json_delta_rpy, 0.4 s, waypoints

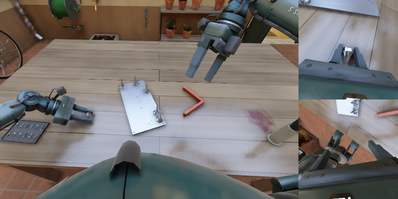R 387 -197 261, -35 41 -84, 38 -76 -53, 110. L 465 211 17, 2 -77 -63, -100 -3 0, 32. Base. Camera 107 -10 498, 66 -8 -75, -13 -99 0

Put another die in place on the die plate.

{"right": {"position": {"x": 0.5, "y": 0.0, "z": 0.2}, "rotation": {"roll": 0.0, "pitch": -0.4, "yaw": 0.3}}, "left": {"position": {"x": 0.0, "y": 0.0, "z": 6.0}, "rotation": {"roll": 0.1, "pitch": 0.5, "yaw": 0.7}, "grip": 0.23}, "base": {"forward": 0.1, "left": 0.4, "turn_left": 0.0}}
